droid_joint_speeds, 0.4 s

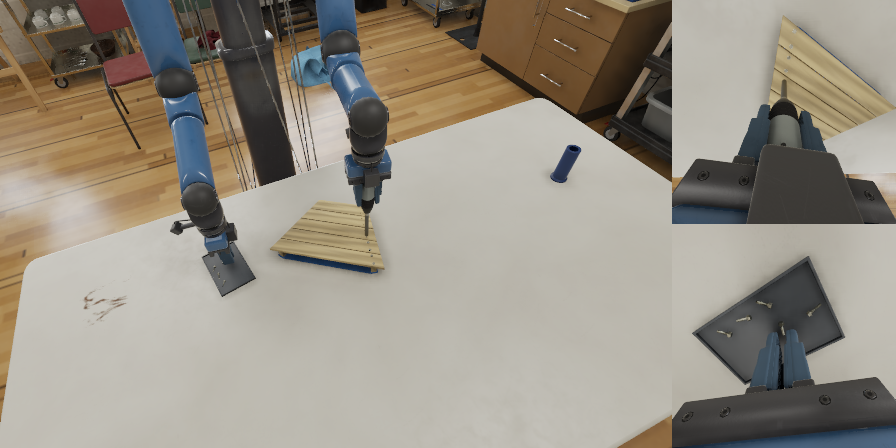R joints 6 4 71 0 -75 -86, 442 -250 27, 0 0 -100, -99 17 0, 8. L joints -13 19 80 0 -100 0, 540 112 187, 0 0 -100, -22 -98 0, 33. Torso joints 821. Base. Camera 1102 -160 832, -61 20 -76, 38 92 -6

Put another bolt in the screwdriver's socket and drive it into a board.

[0.01, 0.02, -0.10, 0.00, 0.08, -0.01, 0.90, 0.00, 0.00, 0.00, 0.00, 0.00, 0.00, 1.00, 0.000, 0.000, 0.000, 0.000]
